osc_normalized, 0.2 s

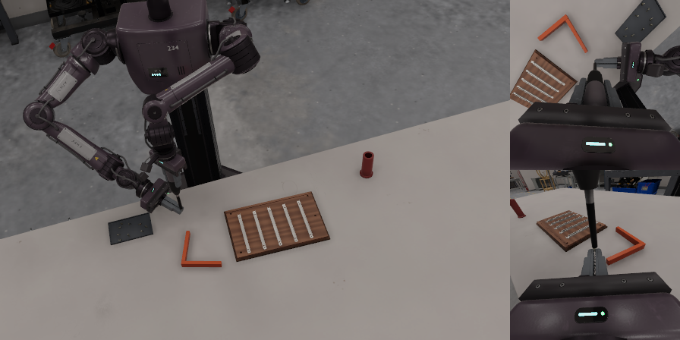R 476 0 841, 48 83 -29, 86 -50 0, 2. L 483 10 1000, 0 0 -100, -65 -76 0, 32. Base. Camera 1642 324 2324, -66 -3 -75, 3 100 -7

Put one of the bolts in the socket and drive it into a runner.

[0.000, 0.000, 0.000, 0.000, 0.000, 0.000, 1.00, -0.004, -0.001, -0.006, 0.000, 0.000, 0.000, 1.00, 0.000, 0.000, 0.000]
